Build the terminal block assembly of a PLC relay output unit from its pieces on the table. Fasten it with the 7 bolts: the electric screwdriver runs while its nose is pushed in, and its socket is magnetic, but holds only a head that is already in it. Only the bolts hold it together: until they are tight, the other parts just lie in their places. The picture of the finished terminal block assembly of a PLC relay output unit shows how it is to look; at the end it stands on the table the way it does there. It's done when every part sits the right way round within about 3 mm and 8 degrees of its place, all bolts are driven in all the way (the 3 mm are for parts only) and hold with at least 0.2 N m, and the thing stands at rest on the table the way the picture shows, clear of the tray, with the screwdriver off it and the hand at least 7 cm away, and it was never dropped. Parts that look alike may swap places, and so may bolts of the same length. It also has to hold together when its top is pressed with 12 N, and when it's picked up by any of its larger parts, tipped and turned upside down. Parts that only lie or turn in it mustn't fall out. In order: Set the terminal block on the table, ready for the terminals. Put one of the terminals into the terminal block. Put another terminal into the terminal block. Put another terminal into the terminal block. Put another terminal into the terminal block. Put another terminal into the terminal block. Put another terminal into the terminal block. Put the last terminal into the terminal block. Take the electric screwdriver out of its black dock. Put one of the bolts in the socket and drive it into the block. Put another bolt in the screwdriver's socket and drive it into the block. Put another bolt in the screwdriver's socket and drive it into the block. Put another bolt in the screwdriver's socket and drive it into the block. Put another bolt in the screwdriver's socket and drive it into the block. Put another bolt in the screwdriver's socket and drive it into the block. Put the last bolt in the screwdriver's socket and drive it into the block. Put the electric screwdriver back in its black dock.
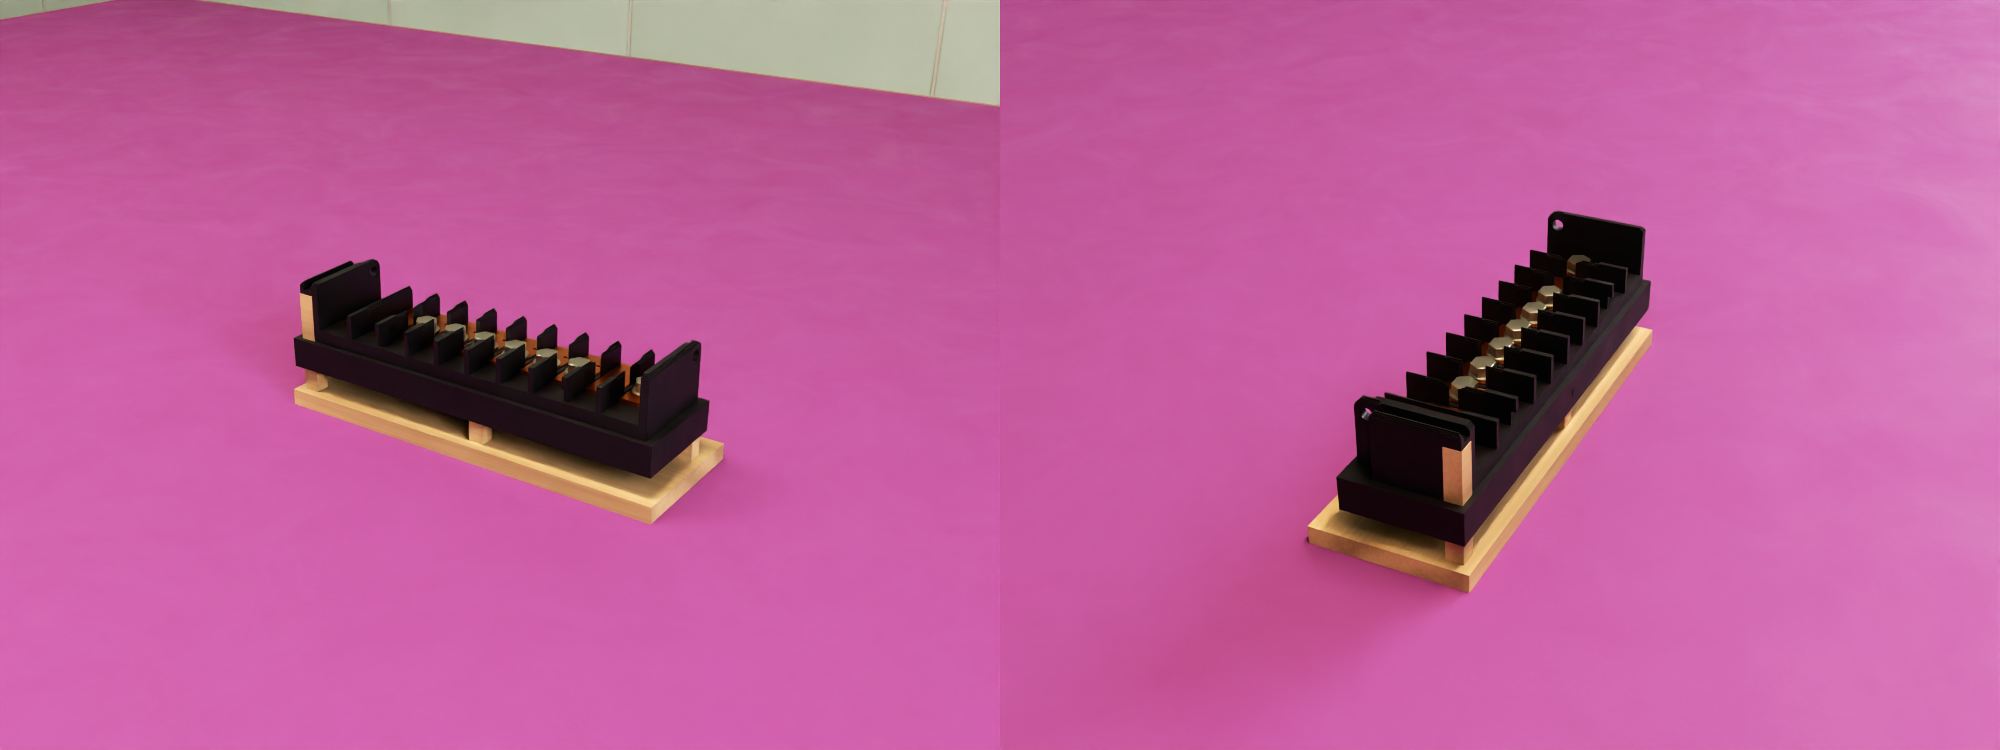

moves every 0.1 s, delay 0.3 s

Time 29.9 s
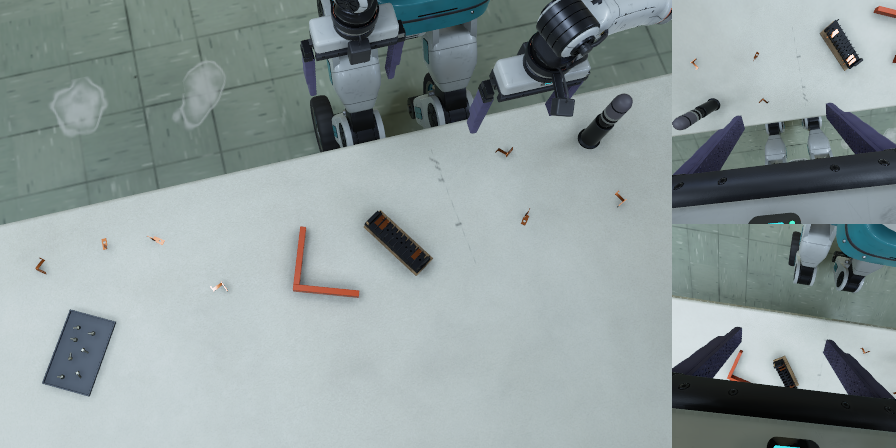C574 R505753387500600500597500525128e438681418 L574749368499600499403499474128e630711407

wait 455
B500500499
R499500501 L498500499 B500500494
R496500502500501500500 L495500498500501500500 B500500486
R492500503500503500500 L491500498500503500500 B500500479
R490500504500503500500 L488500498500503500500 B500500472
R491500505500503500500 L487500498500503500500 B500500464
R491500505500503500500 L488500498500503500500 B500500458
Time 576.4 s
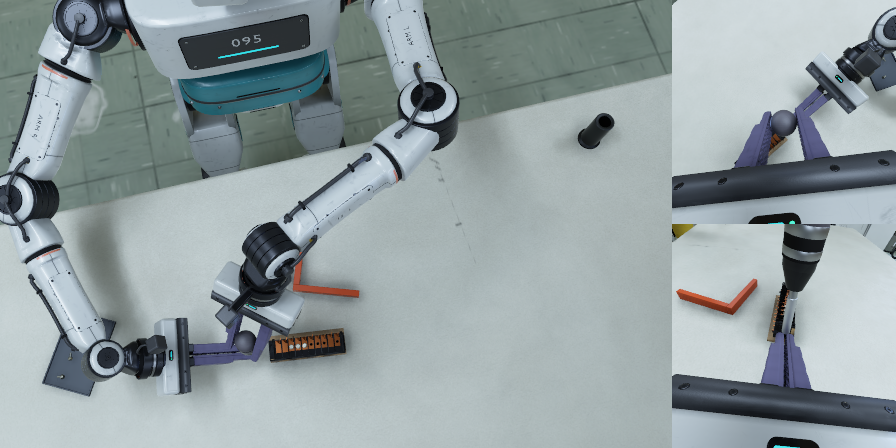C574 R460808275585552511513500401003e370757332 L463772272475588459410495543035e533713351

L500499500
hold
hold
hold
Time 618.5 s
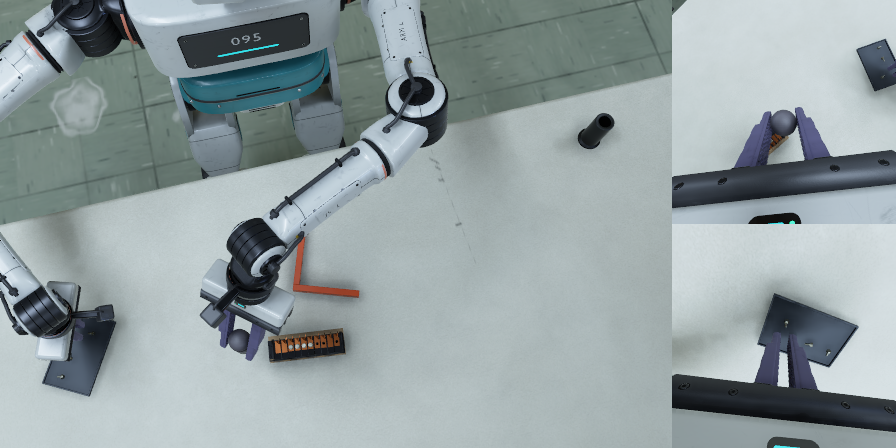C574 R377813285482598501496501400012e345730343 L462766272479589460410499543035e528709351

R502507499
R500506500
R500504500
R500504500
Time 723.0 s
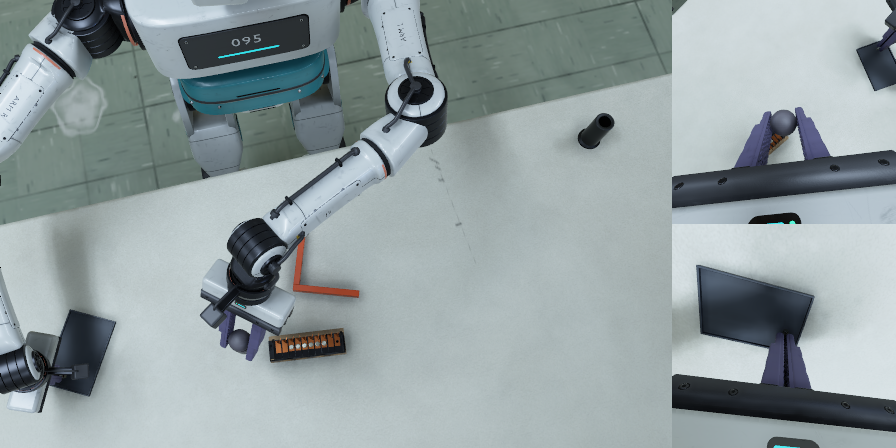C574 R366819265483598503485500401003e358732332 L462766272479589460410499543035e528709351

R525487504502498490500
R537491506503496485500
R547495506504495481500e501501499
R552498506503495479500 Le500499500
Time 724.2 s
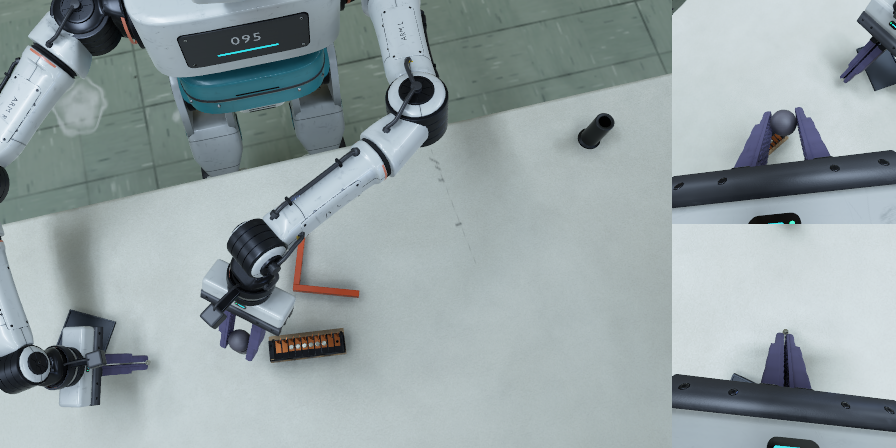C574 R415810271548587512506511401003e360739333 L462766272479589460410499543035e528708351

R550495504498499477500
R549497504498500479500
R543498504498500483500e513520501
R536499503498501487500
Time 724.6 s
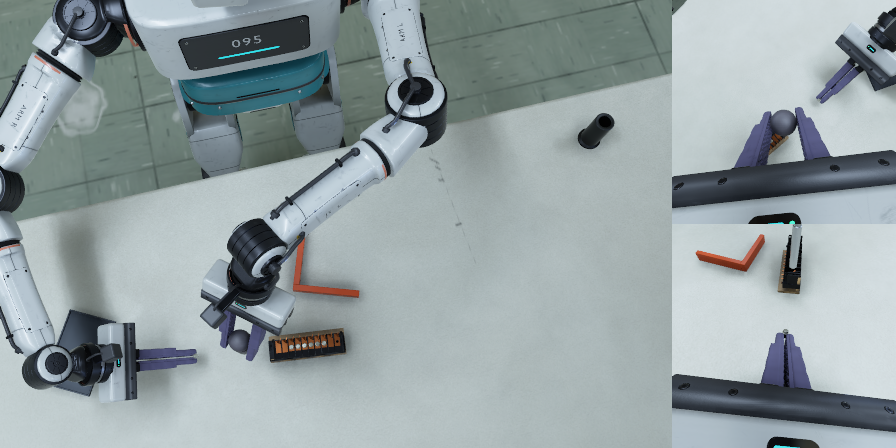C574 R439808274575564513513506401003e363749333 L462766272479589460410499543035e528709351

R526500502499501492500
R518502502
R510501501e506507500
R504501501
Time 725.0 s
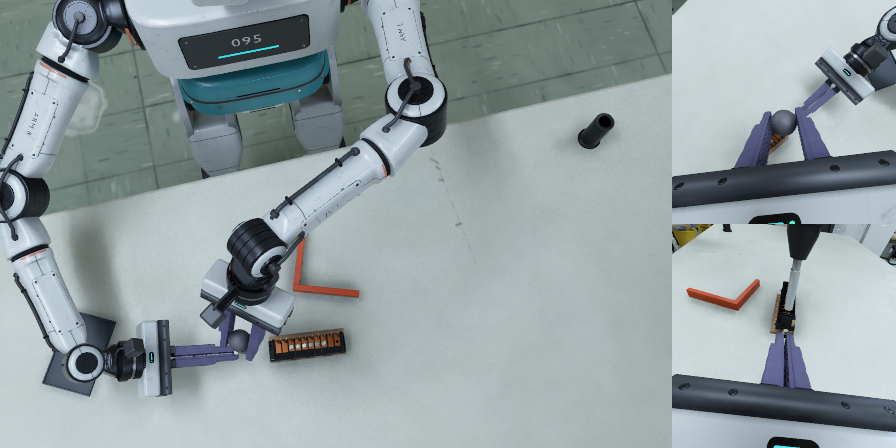C574 R457807275589544511513500401003e369756333 L462766272479589460410499543035e528709351

R502501501
hold
R501500500
hold
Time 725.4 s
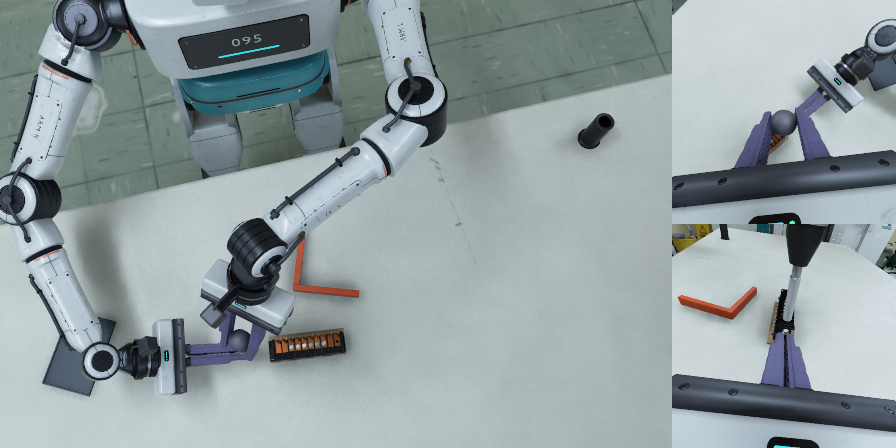C574 R460808275589544511512500401003e370758333 L462766272479589460410499543035e528709351

hold
hold
hold
hold
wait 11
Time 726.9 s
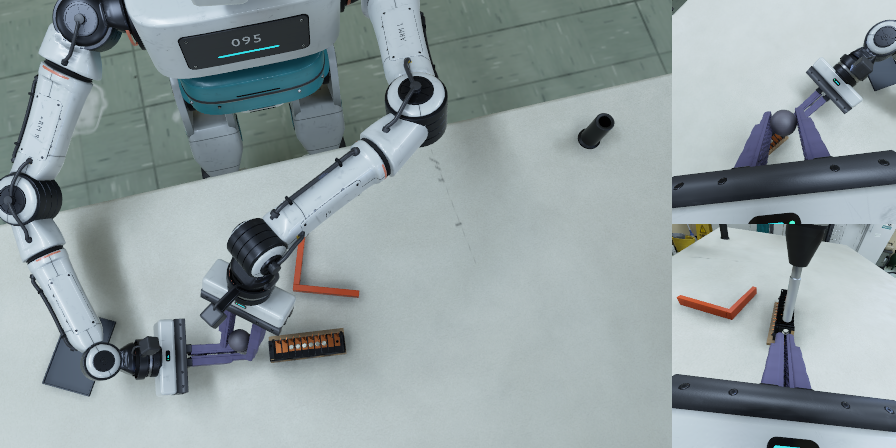C574 R461808275589544511513500401003e370758333 L462766272479589460410499543035e528709351

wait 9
L500500500500500501500
L501502500
L502503500500500502500
L502504500500500502500
L502505500500500503500
L502506499
L503504499500500502500
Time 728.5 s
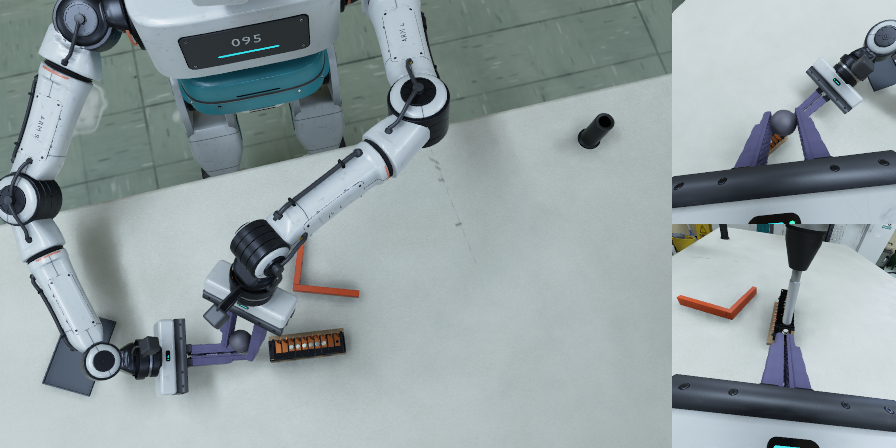C574 R461808275589544511513500401003e370758333 L463768272477589460410496543035e530710351

R499499500
L500500501
L499502501
hold
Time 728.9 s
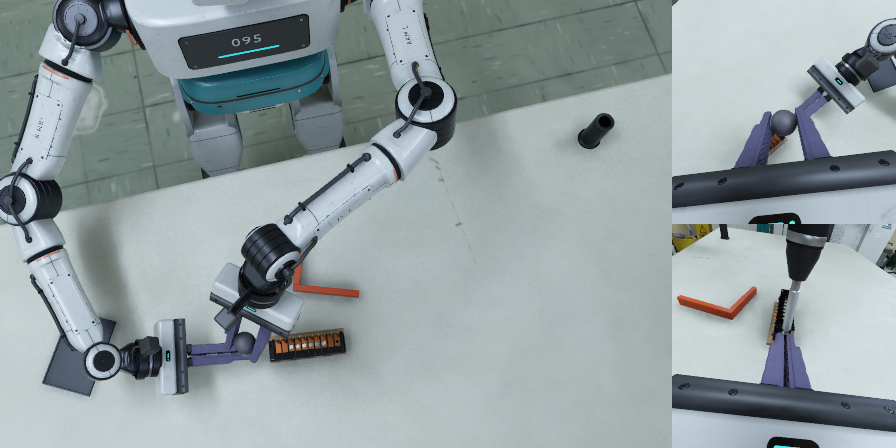C574 R461808275589544511513500401003e370758333 L463770272474588460410493543035e532712351

L500501501
hold
L500500500
L501501500
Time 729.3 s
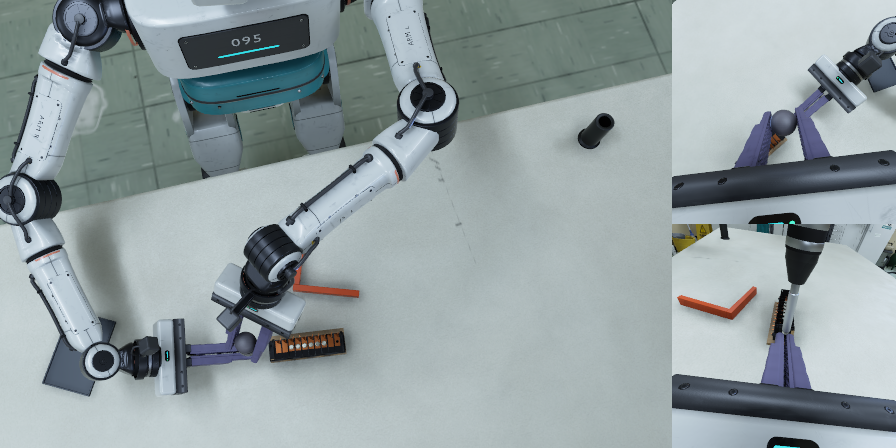C574 R460808275589544511513500401003e370758333 L463771272474588460410494543035e532713351

hold
L500501501
L500502500
L499502500
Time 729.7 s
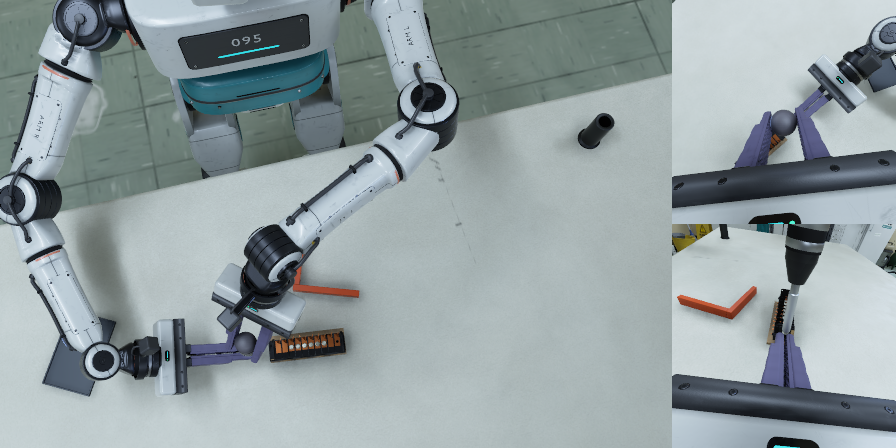C574 R460808275589544511513500401003e370758333 L463771272474588460410493543035e533713351

R501498500 L499503500
L499503500
L500503500
L501503500
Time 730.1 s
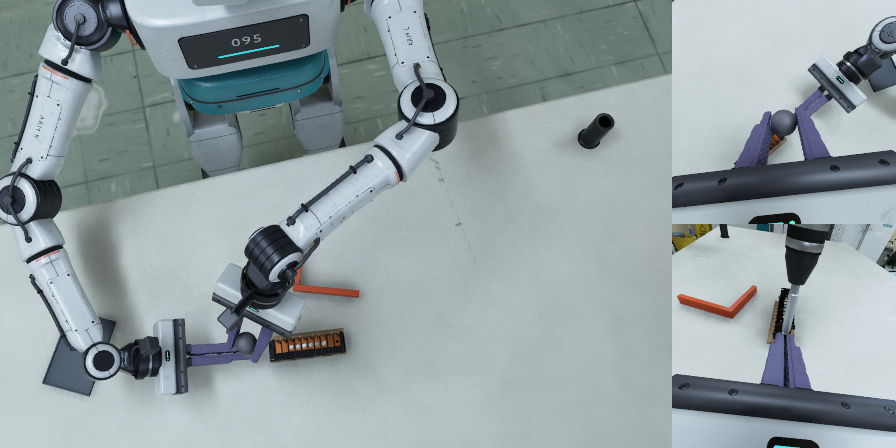C574 R460808275589545511513500401003e370758333 L463771272474588460410493543035e532713351

L501504501
L500504501
L499504501
L499504501
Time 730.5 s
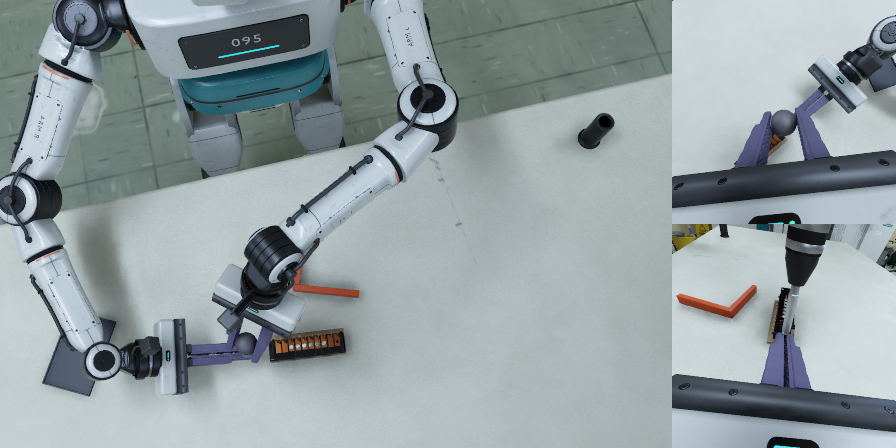C574 R460808275589545511513500401003e370758333 L463772272474588460410493543035e533713351

L499504500
L500503500
L500503500
hold
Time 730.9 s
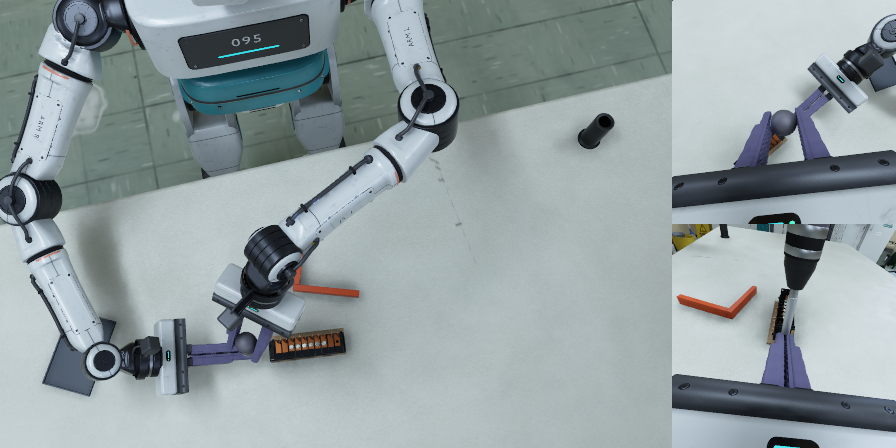C574 R461808275589545511513500401002e370758333 L463772272474588460410494543035e533713351

hold
L500502501
L500500501
L500499500
L500499500
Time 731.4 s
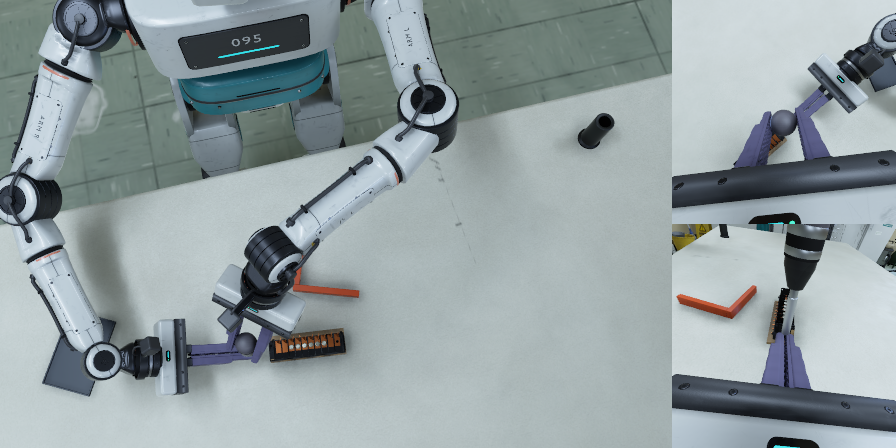C574 R461808275589545511513500401002e370758333 L463772272474588460410494543035e533714351

L500499500
hold
hold
hold
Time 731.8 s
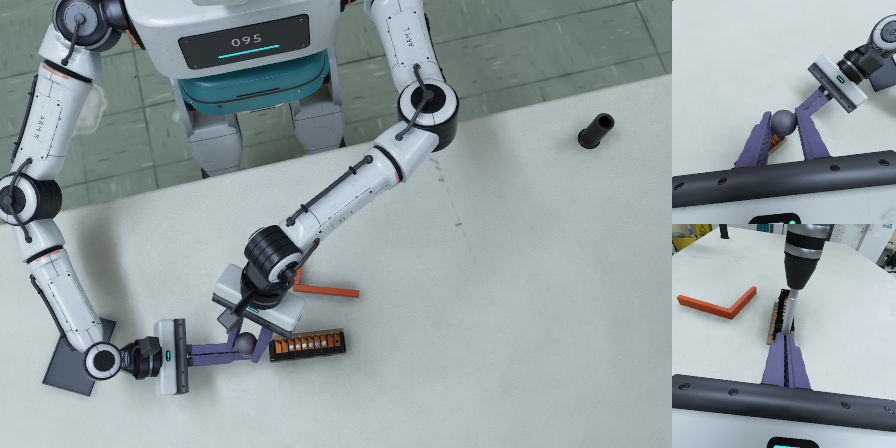C574 R461808275589544511513500401002e370758333 L463772272474588460410494543035e533713351

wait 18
R500500500500500500514
R500500500500500500510
hold
hold
hold
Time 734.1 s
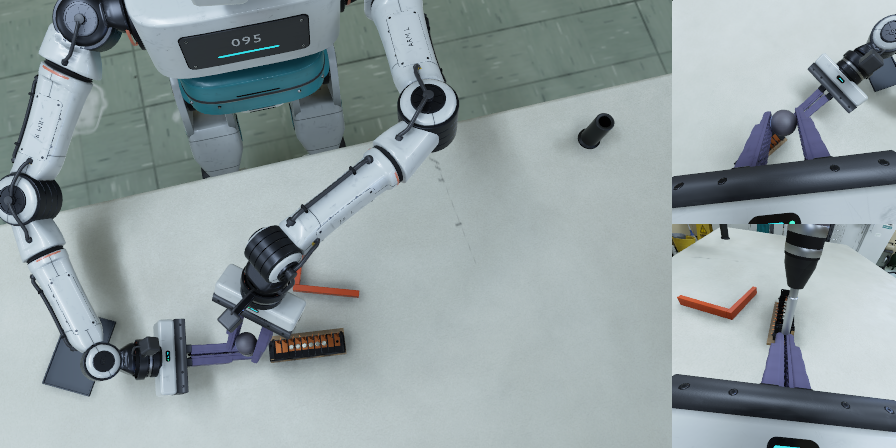C574 R461808275589544511513500401002e371758333 L463772272474588460410493543035e533713351

hold
R500500500500500500538 L499498501
R499500500 L499496501
L501494500
R499499500 L503493500
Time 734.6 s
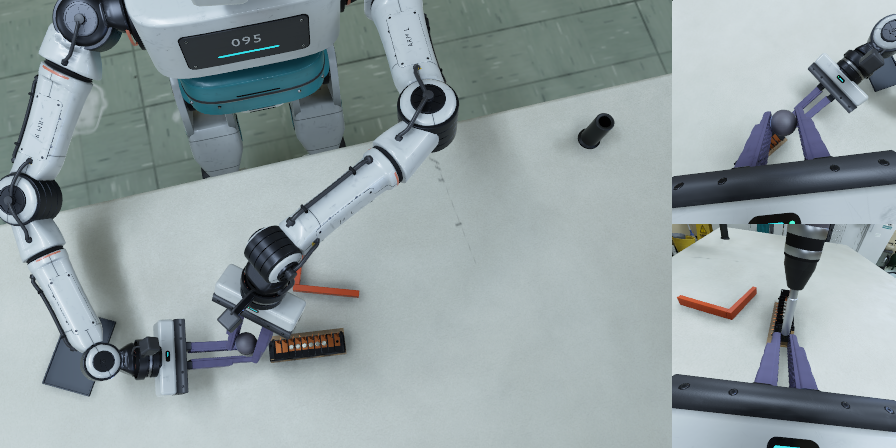C574 R461808275589544511513500401012e371758333 L463772272474588460410494543035e532713351

R501499500 L507492501
R505499501500500501500 L512493502
R511499502 L519496502500500499500e514495505
R516500502499500502500 L524499503
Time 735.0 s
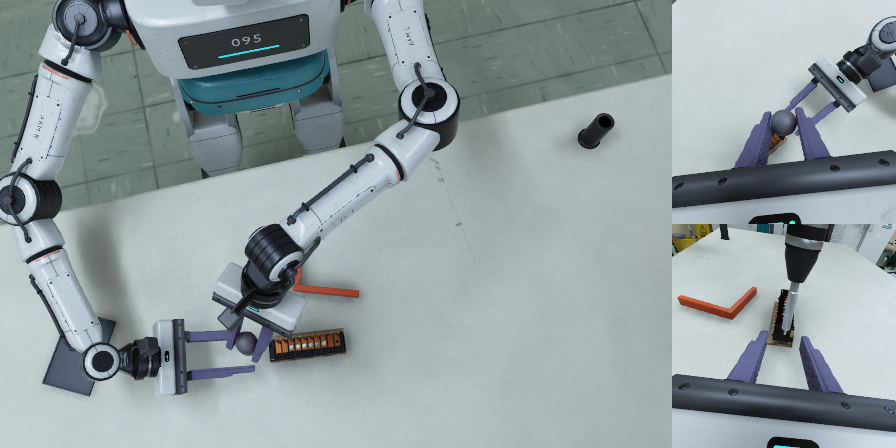C574 R460807275589544511513500401050e370758333 L464769272474588460410493543035e534712351

R519502502499500503500 L527500504500500499500
R522502503500500503500 L529500504500500499500
R523502504500500503500 L529500503501500499500
R524502503499500503500e512495494 L528500503501500498500e518498508
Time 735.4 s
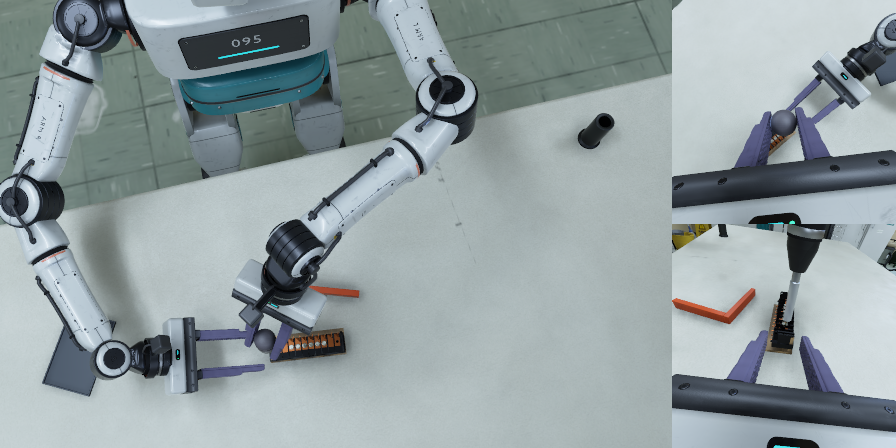C574 R468808276587547511513500401050e373758332 L476769274476588460410495543035e542711354

R524501503499500502500 L527500504
R523501503500500503500 L527500504500500499500
R523502503500500503500 L527502505500500499500
R523502502500500503500 L526502505500500499500
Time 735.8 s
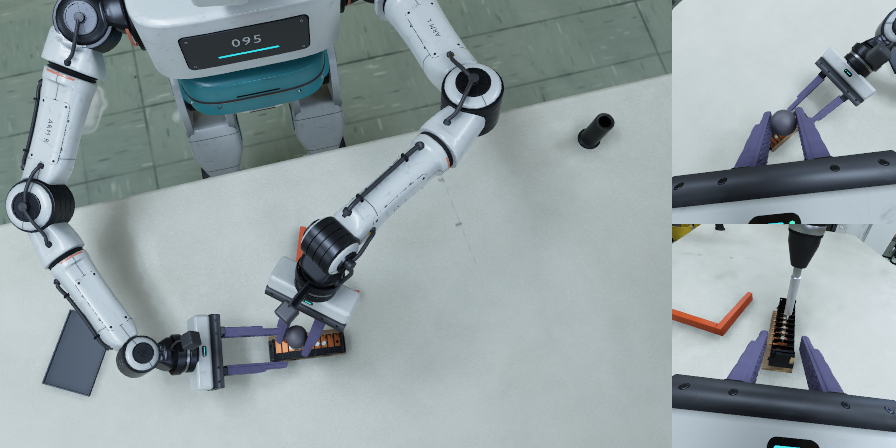C574 R478808278586551511513500401050e378757329 L487769275477589460410496543035e550711357

R522503502 L522502504500500499500
R521503501499501502500 L515504502e509499506
R518505502499500502500 L509507501
R514506502 L504507501
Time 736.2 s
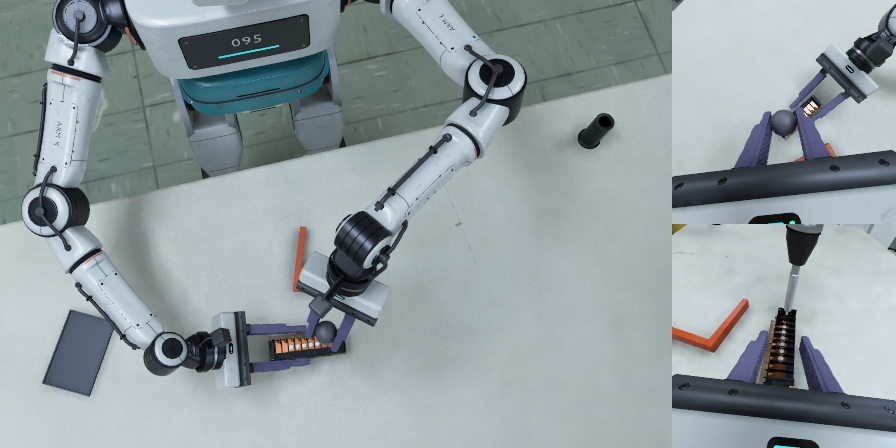C574 R489810279583554511513501401050e386756327 L499771277478589460410498543035e558713362

R510508501500500501494 L502507501
R508509501 L501506500
R506507501 L500504500
R505505501500501500504
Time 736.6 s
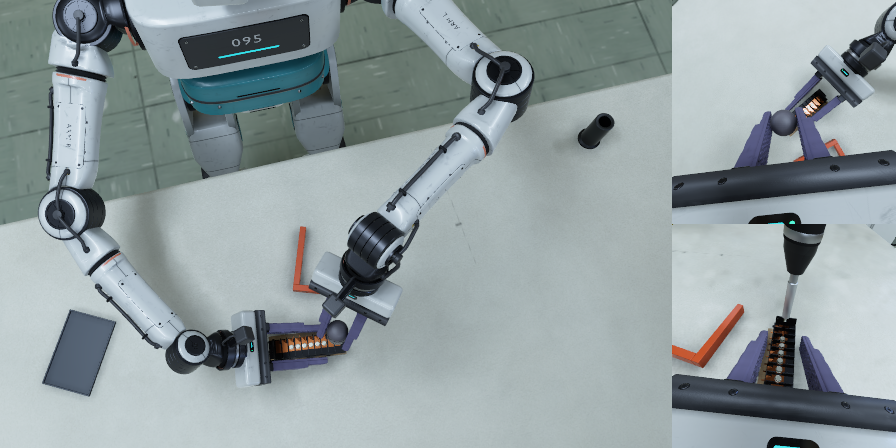C574 R495812279582556511513500401050e392757327 L501774277479589460410498543035e560714362

R504502500
R503501501
hold
hold
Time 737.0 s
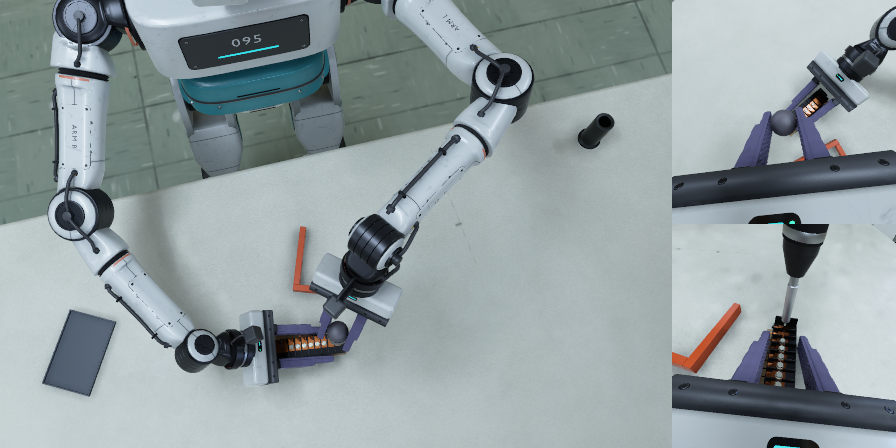C574 R497815280582556511513500401044e394758327 L501775277479589460410498543035e560714362

R500500500500500500497
hold
R500500500500500500496
hold
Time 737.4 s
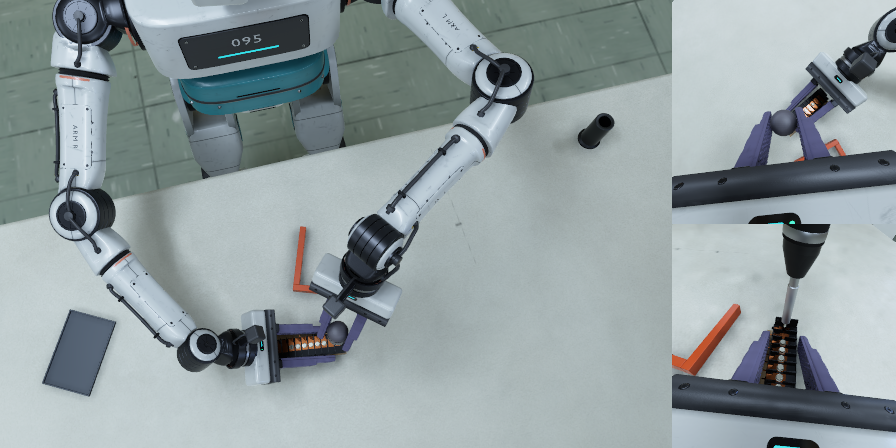C574 R497815280582556511512500401041e394758327 L501775277479589460410498543035e560714362

hold
hold
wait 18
R500500500500500500490
R500500500500500500490 L500500501
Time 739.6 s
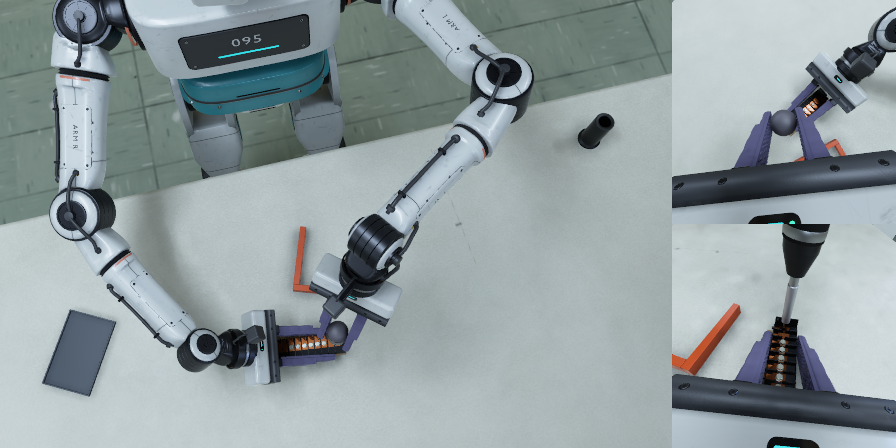C574 R497815280582556511513500401039e394758327 L501775277479589460410498543035e560714362

R500500500500500500490 L500501501500500499500
L500503501
L499503500
L500502500
L500501500
hold
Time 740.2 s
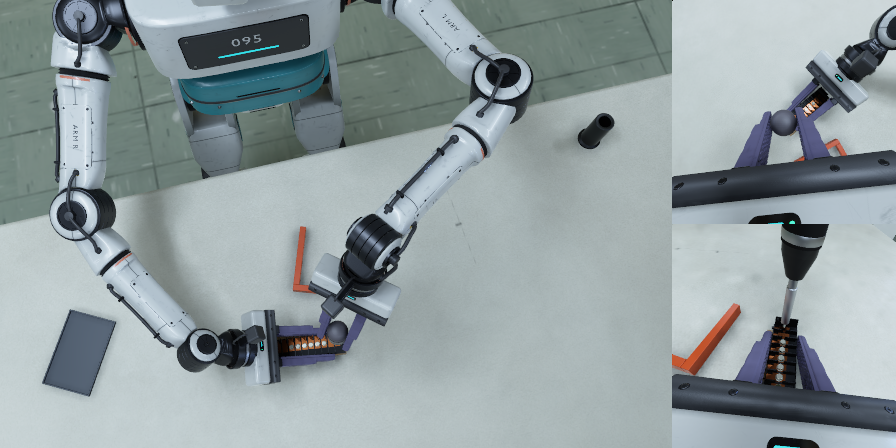C574 R497815280582556511513500401038e394758327 L501777277479589460410499543035e560715362

L500500500
L500500501
L500501501
hold
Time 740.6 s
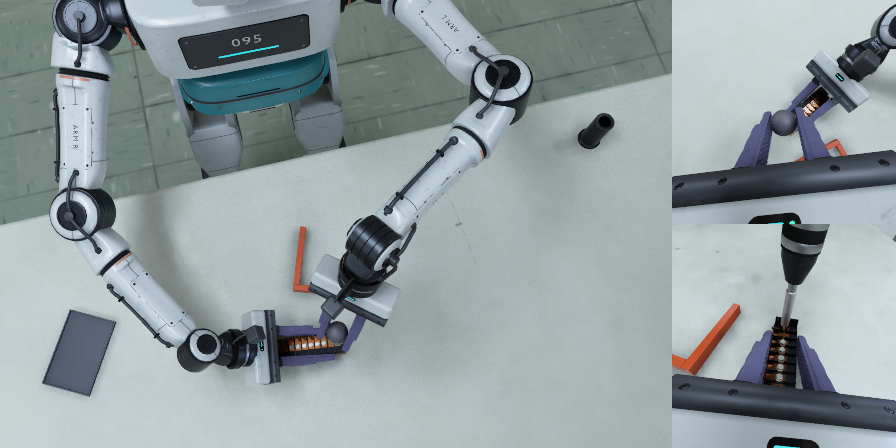C574 R497815280582556511513500401038e394758327 L501777277479589460410499543035e560715362

hold
hold
L500500500
hold
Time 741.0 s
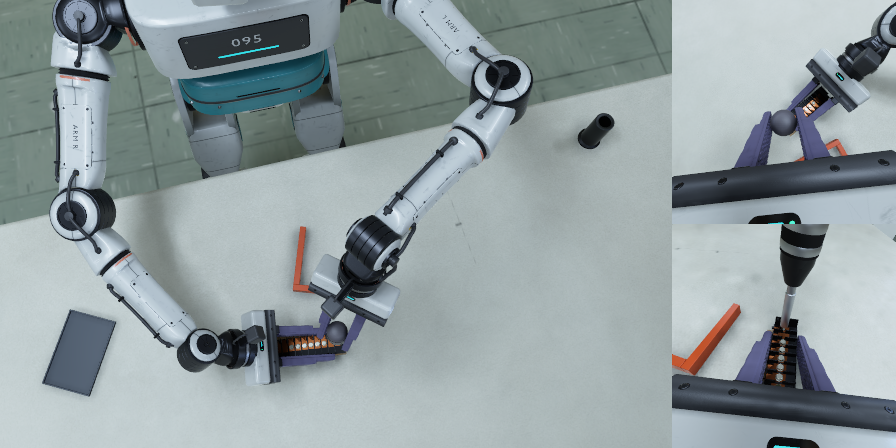C574 R497815280582556511513500401038e394758327 L501778277479589460410499543035e560715362

L500501501
hold
L500500500
L500500500
hold
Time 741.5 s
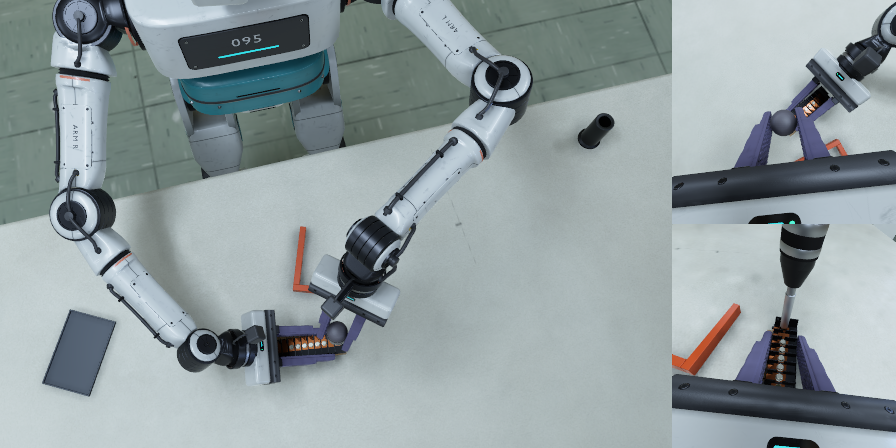C574 R497815280582556511513500401038e394758327 L501778277479589460410499543035e560716362

L500500500
L501500500
L500499501
L499499501
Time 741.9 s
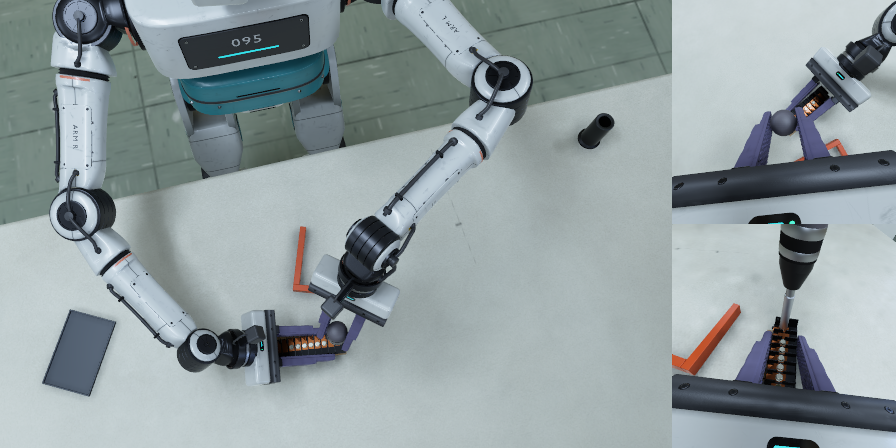C574 R497815280582556511513500401038e394758327 L501779277479589460410499543035e560716362

hold
L499499499
L500499499
L501500500
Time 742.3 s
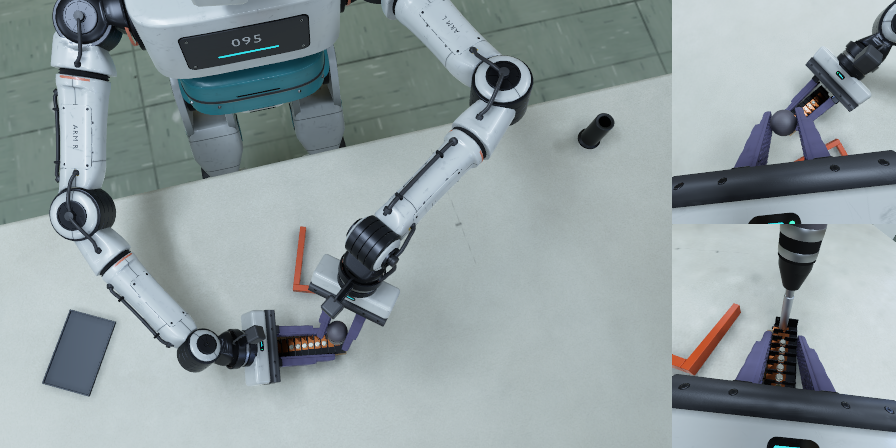C574 R497815280582556511513500401038e394758327 L500779278479589460410499543035e560716362

hold
L501500501
hold
hold
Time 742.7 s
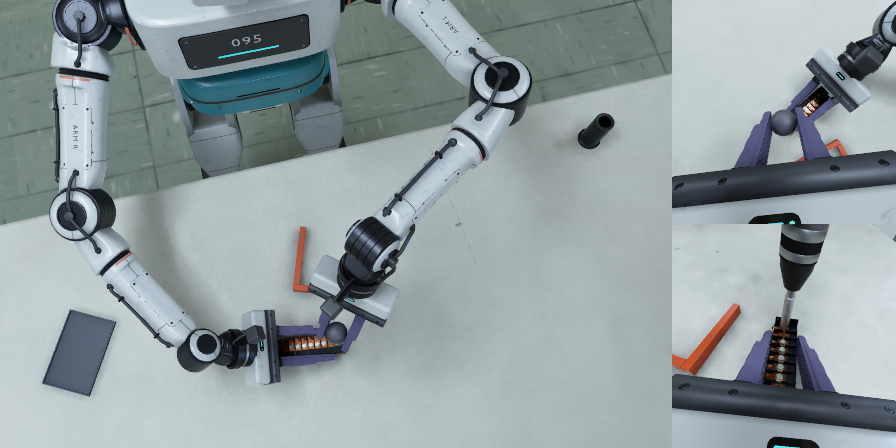C574 R497815280582556511513500401038e394758327 L501779277479589460410498543035e560716362

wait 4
L500501500
L500502500
L500503500
L500504500
L500505500
L500505500
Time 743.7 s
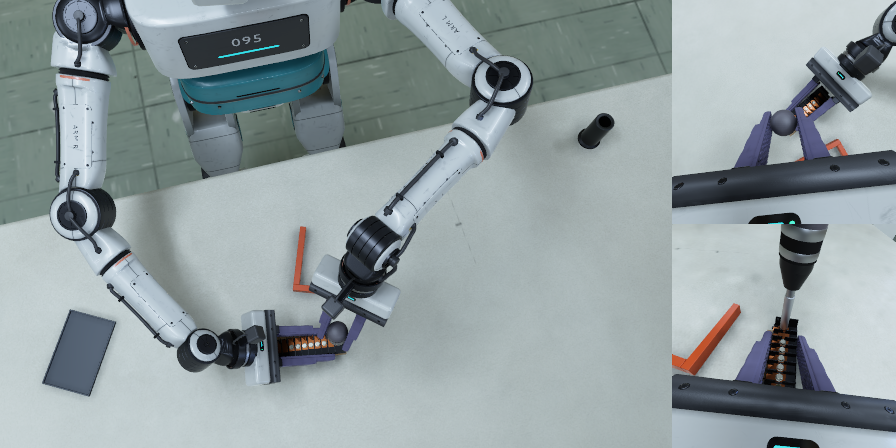C574 R497815280582556511513500401038e395758327 L501779277479589460410498543035e560716362

L500506500
hold
L500506501500500500500
hold
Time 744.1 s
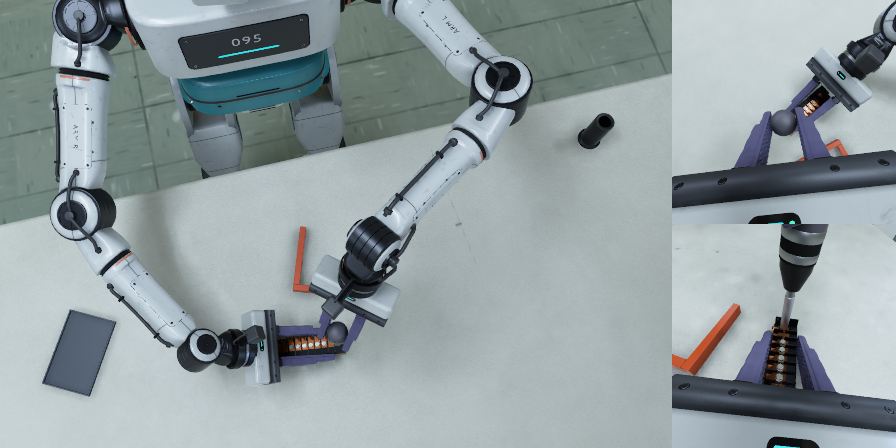C574 R497815280582556511513500401038e395758327 L501779277479589459410499543035e560716362

hold
L500506500
hold
hold
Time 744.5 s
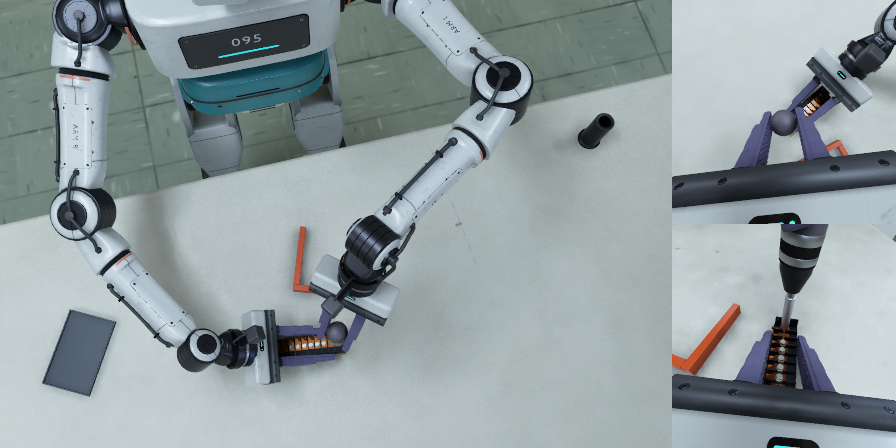C574 R497815280582556511513500401038e395758327 L501780277479589459410499543035e561717362

hold
hold
hold
hold
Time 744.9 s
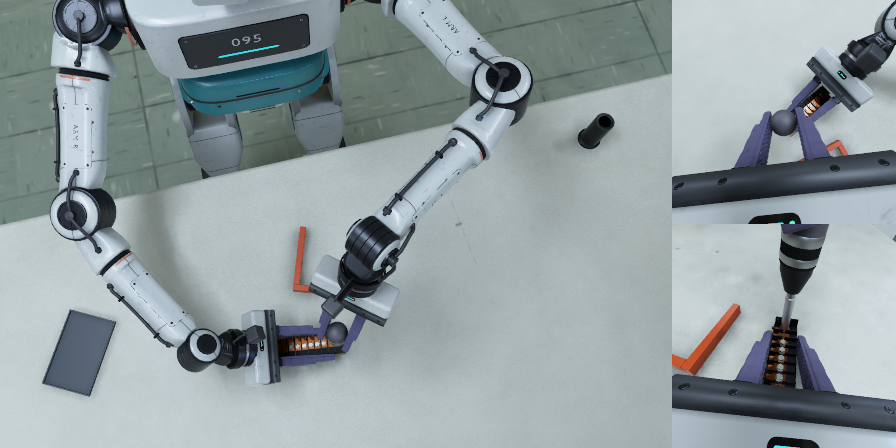C574 R497815280582556511513500401038e395758327 L501780277479589459410499543035e560717362

L500505501
hold
hold
hold
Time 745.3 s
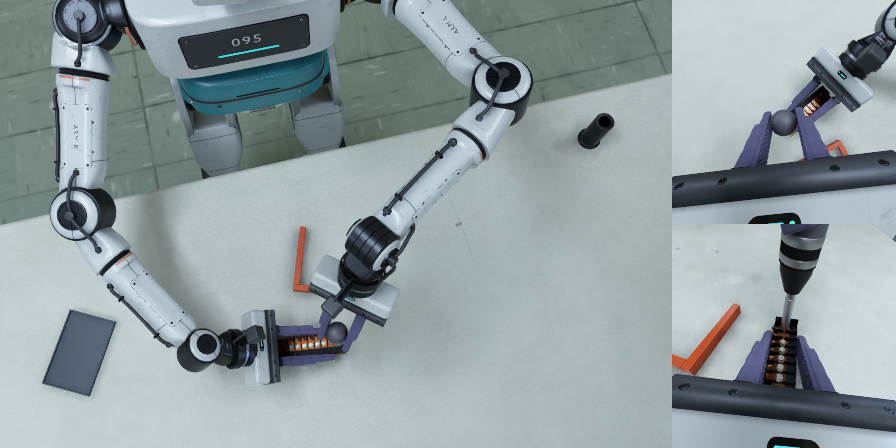C574 R497815280582556511513500401038e395758327 L501780277480589459410499543035e561717362

hold
hold
hold
hold
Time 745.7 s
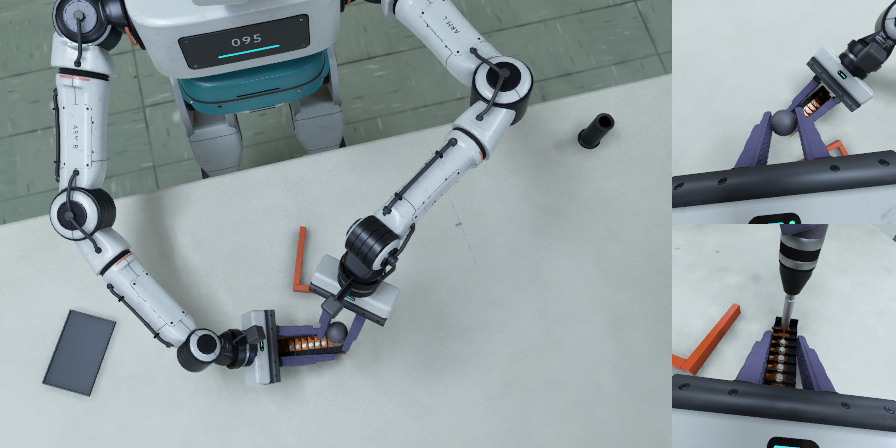C574 R497815280582556511513500401038e394758327 L501780277479589459410499543035e561717362

hold
hold
hold
hold
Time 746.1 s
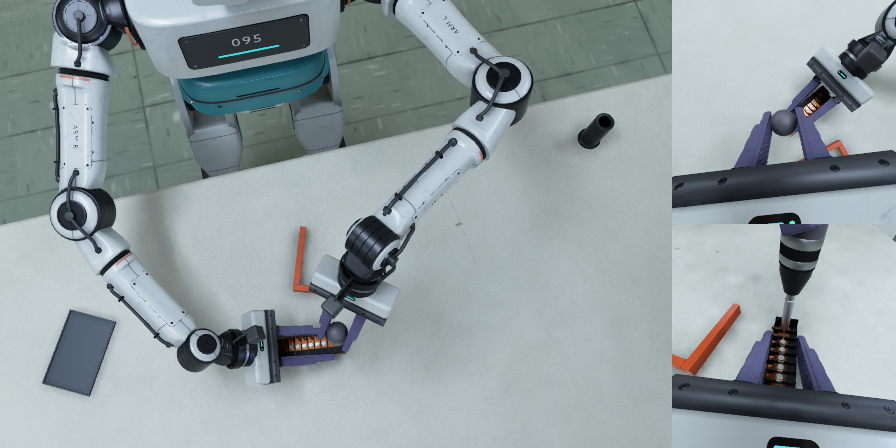C574 R497815280582556511513500401038e394758327 L501780277479589459410499543035e561717362

hold
hold
hold
hold
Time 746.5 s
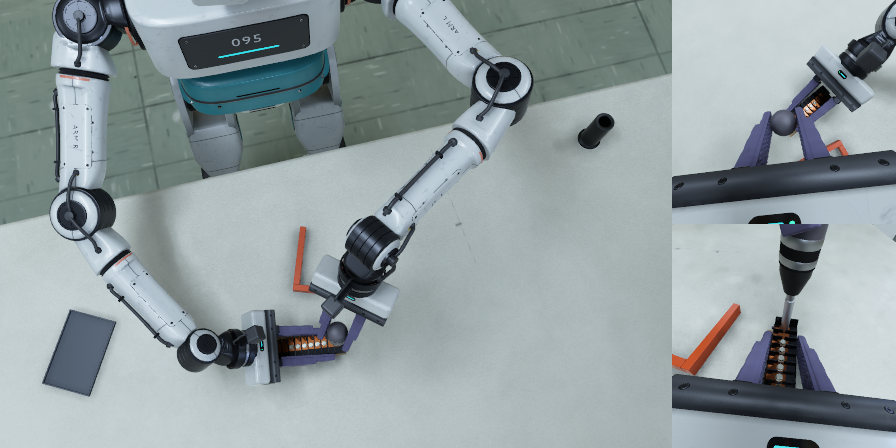C574 R497815280582556511513500401038e394758327 L501780277479589459410499543035e561717362

hold
L500504500
L500505500
hold
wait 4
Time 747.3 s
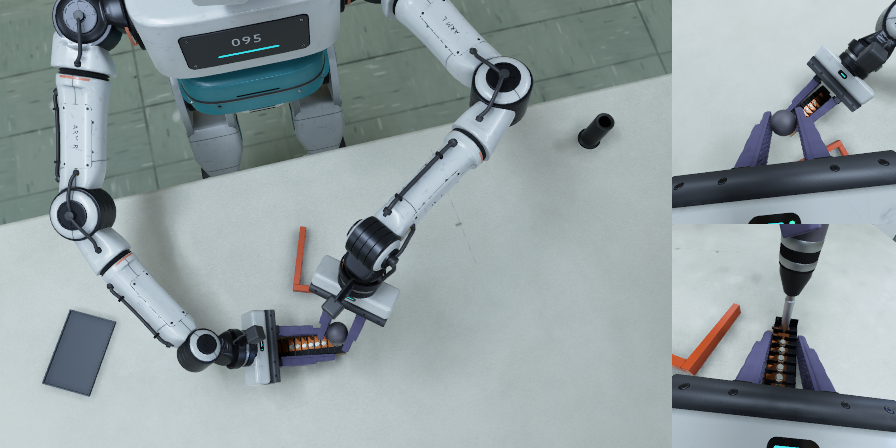C574 R497815280582556510512500401038e394758327 L501780277480589459409499542035e561717362

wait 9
R499501500 L500503500
R499502500 L500502501
L500500501
L501498500
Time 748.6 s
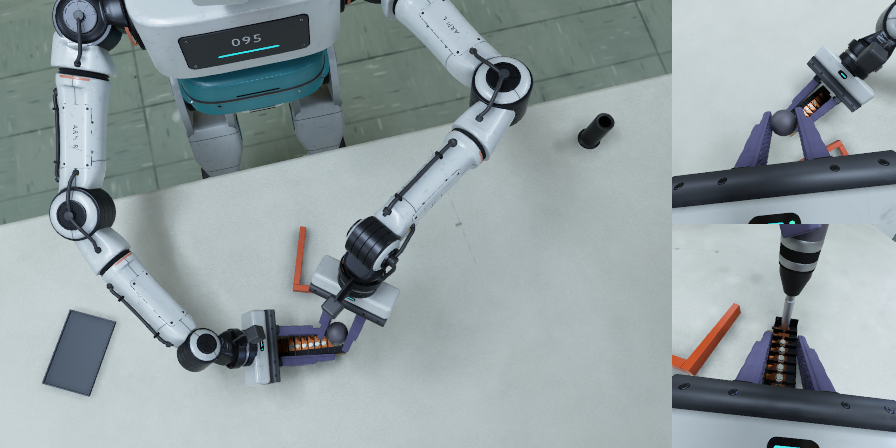C574 R497815280582556510512500401038e394758327 L501780277479589459410499543035e560717362

L501496500
R499503500 L500492500
L500486500
R499502500 L500484500
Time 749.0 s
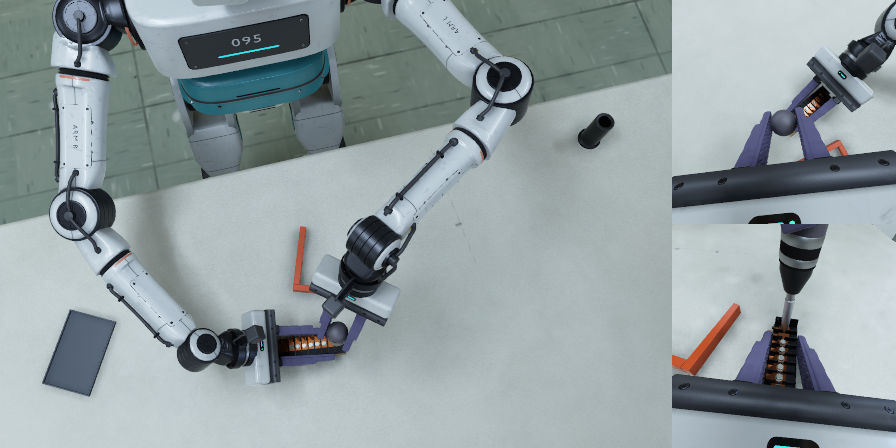C574 R497815280582556510512500401038e394758327 L501780277479589459410498543035e561717362

L499489500
L499492499e499493500
R500501500
L500498500
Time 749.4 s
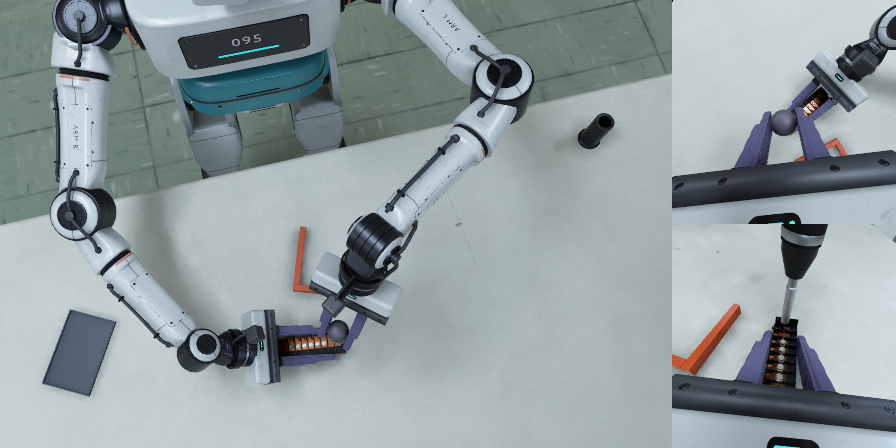C574 R497815280582556511513500401038e394758327 L501775277479589460410499543035e560715362

L500500501
hold
L500499500
hold
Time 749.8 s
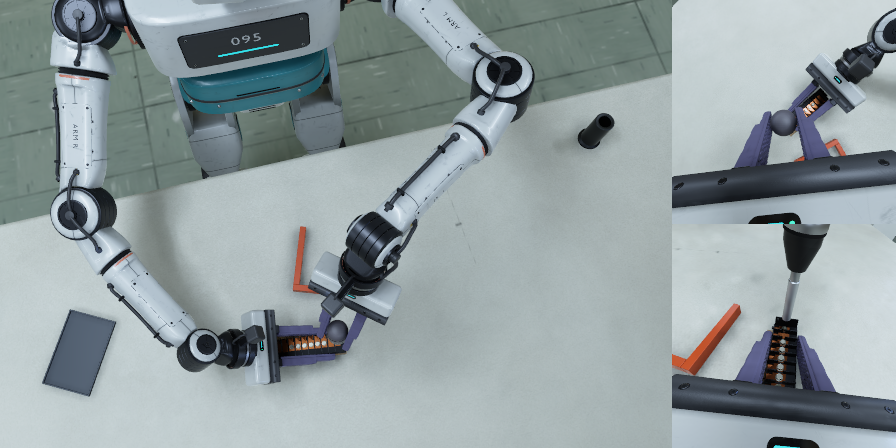C574 R497815280582556511513500401038e395758327 L501774277479589460410499543035e560713362

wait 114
R500501500500500500516
hold
hold
hold
R500499500
R498496500 L502497501500499500500
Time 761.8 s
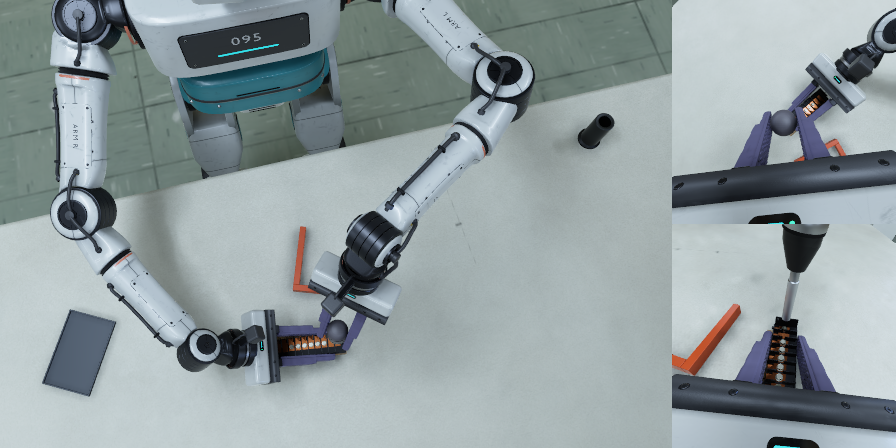C574 R497815280582556511513500401053e395758327 L501774277479589460410499543035e560713362

R496494500 L504494502500498500500
R492489500 L511491506501496500500
R489483499 L520490511501492499500
R485477497 L531490517501488499500
